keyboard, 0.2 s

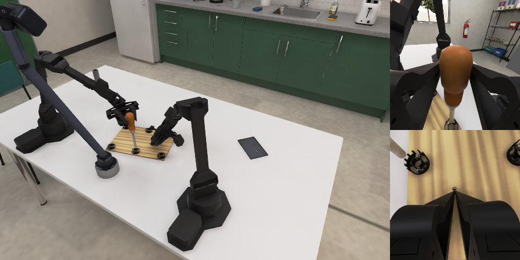R -209 851 974, -53 84 12, 26 2 97, 2. L -279 669 918, 58 13 -80, -81 0 -59, 36. Camera 1633, 0 62 79, 100 0 0

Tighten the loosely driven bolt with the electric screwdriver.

R> x2 L> a8 f1 s2 x4
